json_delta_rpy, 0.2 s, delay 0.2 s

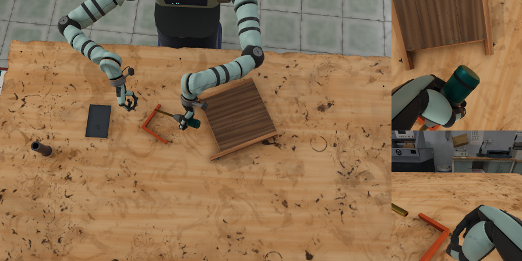R 627 -182 97, 15 65 -75, 93 -35 -11, 0, tips 15 33 90, 16 44 91, 6 36 58. L 727 16 152, 83 -40 -38, 31 -24 92, 0, tips 12 -35 102, 20 -43 103, 4 -38 100. Base. Camera 1075 80 1466, -25 -1 -97, -5 100 1

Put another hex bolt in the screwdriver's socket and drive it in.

{"left": {"grip": 0.01, "index": {"index_x": -0.4, "index_y": 1.8, "index_z": -0.6}}}
